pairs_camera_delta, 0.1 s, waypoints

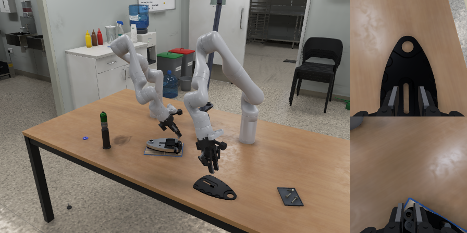R 15 92 1644, 52 65 56, 42 38 -82, 13. L 168 221 1283, 26 95 16, -68 30 -67, 27. Camera 844, 0 -91 -42

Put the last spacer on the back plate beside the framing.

R: position x=+0 y=-1 z=+0 rotation rx=-0.2 ry=+0.1 rz=+0.0 grip=-2 | L: position x=+0 y=+8 z=+2 rotation rx=-0.3 ry=-0.6 rz=-0.9
